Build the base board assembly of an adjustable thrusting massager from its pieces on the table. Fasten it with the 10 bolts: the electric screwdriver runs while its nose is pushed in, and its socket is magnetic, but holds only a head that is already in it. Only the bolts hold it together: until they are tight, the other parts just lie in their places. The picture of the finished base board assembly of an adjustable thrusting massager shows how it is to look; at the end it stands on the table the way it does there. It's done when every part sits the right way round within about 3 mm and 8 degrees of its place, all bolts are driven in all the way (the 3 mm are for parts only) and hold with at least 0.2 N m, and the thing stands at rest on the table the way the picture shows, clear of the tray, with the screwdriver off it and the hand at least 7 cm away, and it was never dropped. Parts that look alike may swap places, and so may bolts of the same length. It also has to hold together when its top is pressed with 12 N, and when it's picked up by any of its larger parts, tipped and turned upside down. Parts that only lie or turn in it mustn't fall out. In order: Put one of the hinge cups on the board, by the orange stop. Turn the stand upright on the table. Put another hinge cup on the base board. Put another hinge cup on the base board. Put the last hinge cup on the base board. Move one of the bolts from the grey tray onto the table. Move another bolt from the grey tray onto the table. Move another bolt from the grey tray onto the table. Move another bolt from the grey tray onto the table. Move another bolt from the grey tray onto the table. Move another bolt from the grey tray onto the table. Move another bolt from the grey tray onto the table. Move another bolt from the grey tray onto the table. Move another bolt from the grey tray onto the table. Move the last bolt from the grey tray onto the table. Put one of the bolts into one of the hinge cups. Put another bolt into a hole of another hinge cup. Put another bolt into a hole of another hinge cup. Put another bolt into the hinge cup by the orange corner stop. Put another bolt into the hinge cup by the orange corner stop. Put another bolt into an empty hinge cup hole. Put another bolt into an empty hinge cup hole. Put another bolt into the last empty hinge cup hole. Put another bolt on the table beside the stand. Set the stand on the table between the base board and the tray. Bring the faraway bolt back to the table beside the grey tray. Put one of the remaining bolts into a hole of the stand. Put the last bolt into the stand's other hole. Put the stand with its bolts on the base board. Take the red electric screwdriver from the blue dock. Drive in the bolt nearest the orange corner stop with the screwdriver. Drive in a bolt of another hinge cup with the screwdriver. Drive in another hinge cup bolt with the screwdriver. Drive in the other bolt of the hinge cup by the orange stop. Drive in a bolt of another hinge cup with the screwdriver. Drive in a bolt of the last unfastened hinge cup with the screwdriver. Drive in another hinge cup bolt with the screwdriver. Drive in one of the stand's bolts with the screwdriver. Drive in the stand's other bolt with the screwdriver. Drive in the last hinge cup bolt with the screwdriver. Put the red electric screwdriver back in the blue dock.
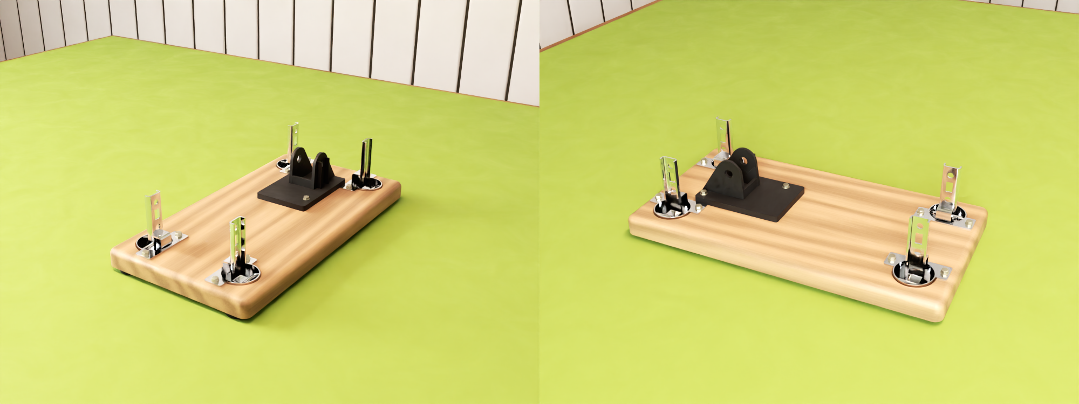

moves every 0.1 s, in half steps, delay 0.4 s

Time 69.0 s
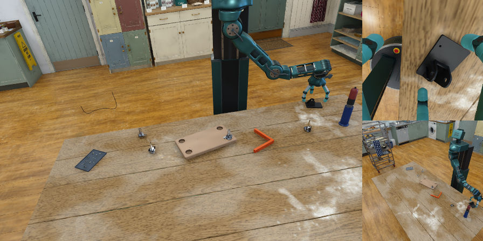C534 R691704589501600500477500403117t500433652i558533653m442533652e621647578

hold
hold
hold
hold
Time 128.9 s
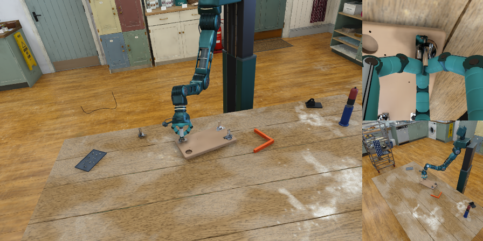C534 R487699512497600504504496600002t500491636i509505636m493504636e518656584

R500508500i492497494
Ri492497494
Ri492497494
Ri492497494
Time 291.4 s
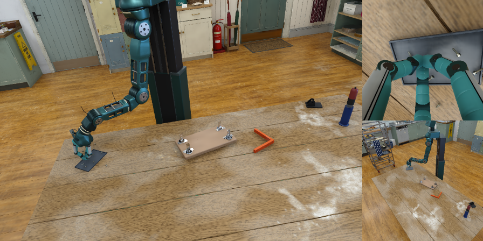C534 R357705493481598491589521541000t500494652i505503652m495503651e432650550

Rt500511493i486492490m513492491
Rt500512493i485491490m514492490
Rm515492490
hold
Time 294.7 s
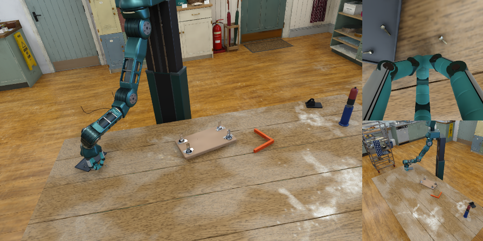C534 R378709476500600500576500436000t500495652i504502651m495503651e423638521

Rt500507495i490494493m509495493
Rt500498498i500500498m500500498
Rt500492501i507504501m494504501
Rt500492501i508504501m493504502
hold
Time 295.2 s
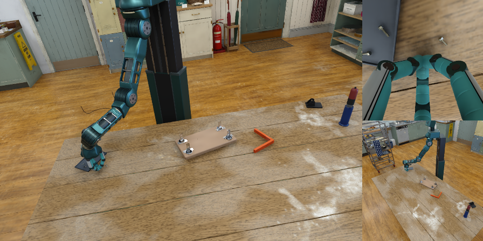C534 R378709476500600500577500436000t500495652i504502651m495503651e423637521

Ri503502501
hold
hold
R500494500
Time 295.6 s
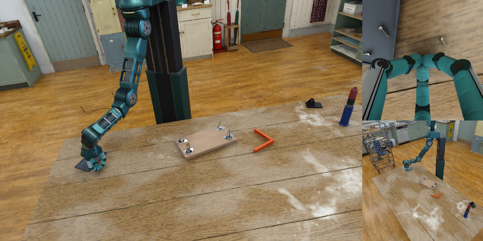C534 R378709476500600500577500436005t500488652i509505652m491505651e423637521

R499488498
R503480491
R508474485
R507480488
hold
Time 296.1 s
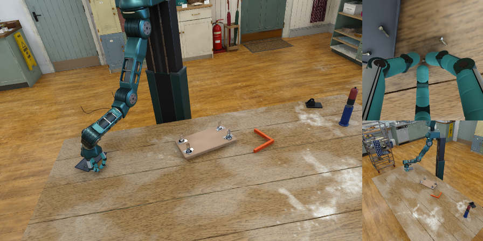C534 R378709476500600500577500436011t500486652i512507653m488507653e423637521

hold
hold
hold
hold
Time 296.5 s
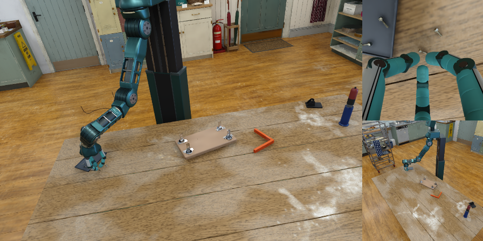C534 R379705474500600500577500436011t500486652i512507653m488507653e423637520

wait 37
R499500502500502500500t500496500i503502500m497502500
R498498507t500494500i505503500m494503500
R498496515498504499500i505503500
R496490535493512496500
R490486555490518495500
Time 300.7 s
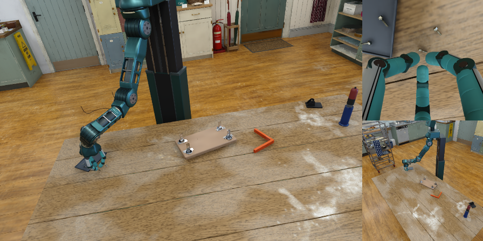C534 R379705474500600500577500436011t500486652i512507653m488507653e423637520

R485482576488524493500
R485482588486528490500
R485490594486532488500
R486498592488530487500
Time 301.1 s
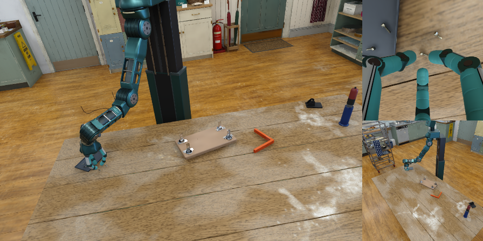C534 R378703477501600498573497432023t500480652i517510653m483510652e424639524

R488506579488526489500
R490512564491520492500
R493514540496512495500
R498512520499506496500
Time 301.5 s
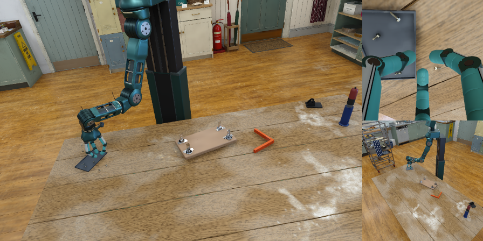C534 R375700495506599486557485419024t500480652i517510653m482510653e425646538

R500508506
R500506500
hold
hold
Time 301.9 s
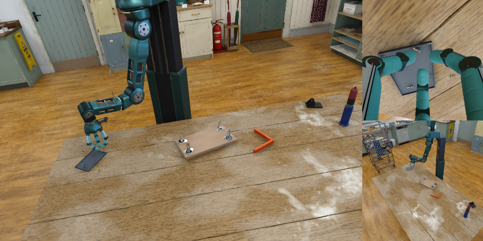C534 R373702509510597478543476413024t500480652i517510653m482510653e426649547

hold
hold
hold
hold
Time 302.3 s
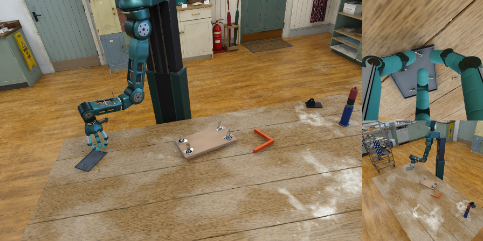C534 R373703510511597478542475413024t500480652i517510653m482510653e426649547

R500506500
R502512499
R502514499
R500512500
R500510500
R500508500
R500506500
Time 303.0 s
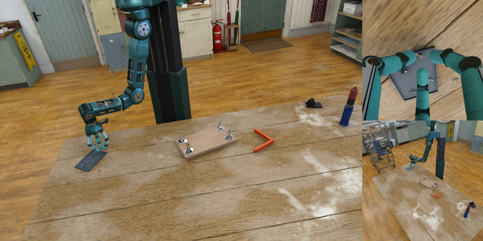C534 R373705510511597478542475413024t500480652i517510653m482510653e426649547

R500504500
R501504498
R502502493
R502500491
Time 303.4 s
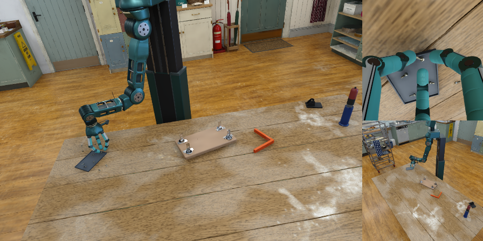C534 R373707510511597478542475413024t500480652i517510653m482510653e426649548

R502500491
R501500489
R501500489
R501500489
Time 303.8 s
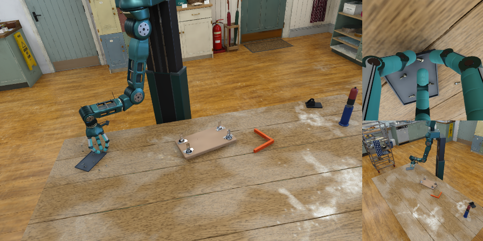C534 R373708509511597478542475413024t500480652i517510653m482510653e426649547

R500500487
R500500485t500504499
R499500484
R499502482t500507498
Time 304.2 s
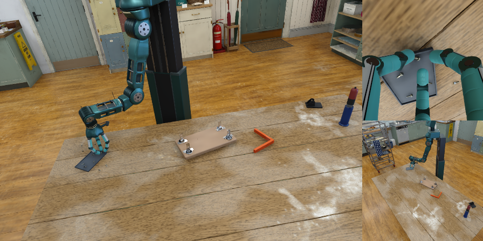C534 R374708507511597478542476413026t500477653i517510653m482510653e426648546

R498502480t500510497
R498502480t500511496
R498502480t500512496
R496502480t500512495
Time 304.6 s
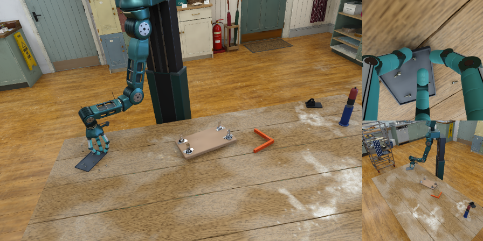C534 R375708506511597479542476412028t500474654i517510653m482510653e426648545

R496500480t500512495
R497494484t500511496
R497488490t500511496
R496484495t500508497
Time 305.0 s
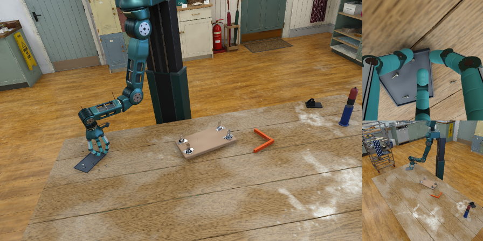C534 R375708504511597479541477412026t500476654i517510653m482510653e425648544

R499484502t500496502
R495488510t500492503
R490496516
R488498516
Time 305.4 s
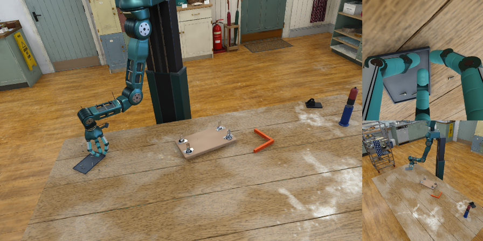C534 R375706502511597478542476413019t500487649i517510653m482510653e425647543

R488498516
R491500511
hold
hold
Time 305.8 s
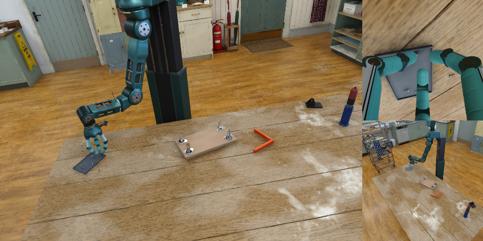C534 R373704504511597478542475413023t500481652i517510653m482510653e425647544

hold
hold
hold
hold
hold
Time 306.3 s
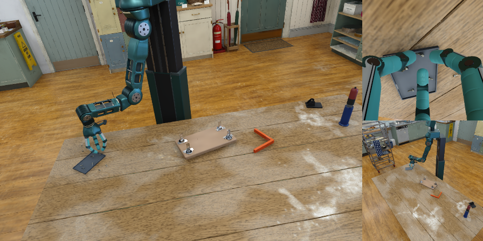C534 R372704506511597478542475413024t500480652i517510653m482510653e424647545

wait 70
Rt500503500i496498500m504498500
R498498501t500504500i495497500
R497496497501496502500t500504500m505497500
R491494492504488505500t500501500i498499499m502499499
R485492486505480509500t500507497i490494495m510494495
R477488478507470515500t500514493i482490489m518490489
R468488470510460518500t500517490i478487485m522488485
R461490462513450521500t500511494i485491490m515491490
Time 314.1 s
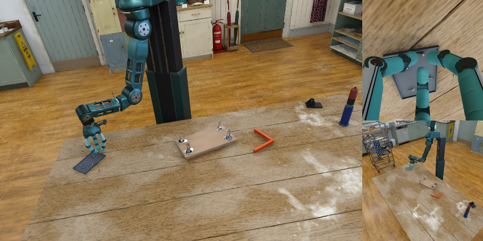C534 R371704506511597478543476413016t500484652i514508653m486508653e424647545

R459496456516444524500t500508496i487493492m512493492
R463502448518442526500t500506497i489494493m511494493
R469506447520442525500t500506498i490494494m510494495
R477508451517448522500t500505498i491495495m508495495
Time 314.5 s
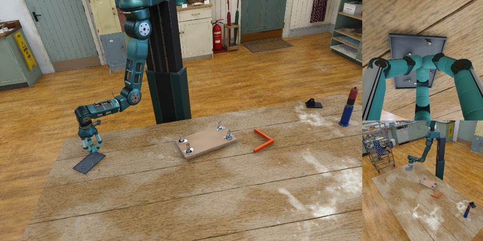C534 R366702501505599485563486424000t500492648i506503649m494503648e423646541

R483512459514456519500t500494504i506504504m494503504
R487510471510470514500
R492508481505482509500
R497508489501490504500
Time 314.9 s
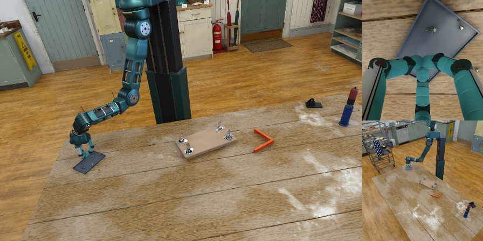C534 R358702491491600499590508458000t500492649i506503649m494504649e422644535

R499508496501496502500
R499504498
hold
R500500500
